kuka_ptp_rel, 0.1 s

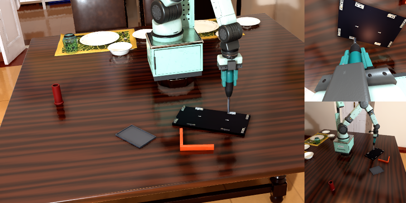R joints -28 38 -4 112 5 30 25, 407 161 161, 0 0 -100, -8 -100 0, 35. Camera 1885 -324 947, -87 9 -49, 14 99 -6

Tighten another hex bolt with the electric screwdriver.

PTP_REL {A1 -0.01, A2 -0.26, A3 -0.03, A4 0.03, A5 -0.03, A6 0.23, A7 0.01}
GRIP(25.2)
